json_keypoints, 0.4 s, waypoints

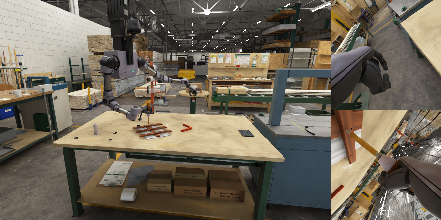R 383 -2 925, 73 68 -9, -69 71 -13, 0, tips 35 63 104, 21 37 68, 5 36 68, -11 32 64, -25 30 61. L 457 765 953, 0 0 -100, -83 -56 0, 1, tips 16 -35 108, 22 -59 110, 5 -43 74, -11 -40 66, -27 -38 59. Base. Camera 1321 -1394 1384, -49 83 -26, 86 51 0
{"right": {"points": [295.4, -84.2, 935.8, 389.4, -9.5, 926.2, 375.7, 4.8, 923.5], "thumb": [35.3, 63.0, 103.5], "index": [21.1, 37.2, 68.3], "middle": [5.0, 35.8, 68.3], "ring": [-10.6, 31.6, 64.3], "little": [-25.3, 29.6, 61.3]}, "left": {"points": [456.7, 765.6, 1072.8, 447.8, 759.2, 952.8, 465.5, 771.2, 952.8], "thumb": [15.6, -34.6, 107.9], "index": [21.9, -58.8, 109.9], "middle": [5.0, -43.2, 74.1], "ring": [-11.3, -40.2, 65.6], "little": [-27.1, -38.1, 59.2]}, "base": [0.0, 0.0, 0.000]}

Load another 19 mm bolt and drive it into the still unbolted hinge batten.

{"right": {"points": [295.7, -83.9, 931.2, 389.7, -9.4, 921.1, 376.0, 4.9, 918.5], "thumb": [34.5, 65.5, 102.2], "index": [20.1, 45.2, 58.2], "middle": [7.0, 45.9, 57.4], "ring": [-9.6, 41.6, 53.3], "little": [-25.3, 38.6, 47.2]}, "left": {"points": [456.7, 765.6, 1072.9, 448.0, 759.2, 952.9, 465.7, 771.3, 952.9], "thumb": [15.7, -35.2, 107.9], "index": [21.7, -58.5, 109.4], "middle": [5.0, -43.2, 73.5], "ring": [-11.5, -40.3, 65.1], "little": [-27.5, -38.2, 58.8]}}
